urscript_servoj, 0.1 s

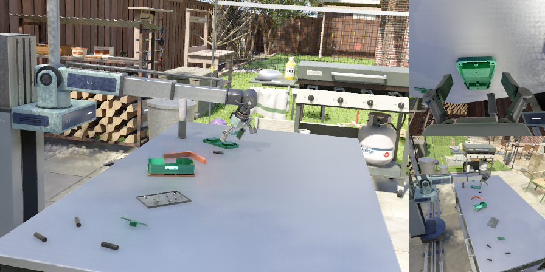R joints -10 87 202 205 18 -106 -135, 819 203 36, -36 24 -90, -54 -84 -1, 96. Torso joints 555. Base. Camera 1165 -1958 555, -21 95 -23, 97 22 5
servoj([-0.1708, 1.5207, 0.202, 0.205, 0.3120, -1.8534, -2.3643])
rq_move(0)
set_torso([0.555])
set_base([0.000, 0.000, 0.0000])

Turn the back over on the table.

servoj([-0.1704, 1.5040, 0.203, 0.207, 0.3156, -1.8412, -2.3705])
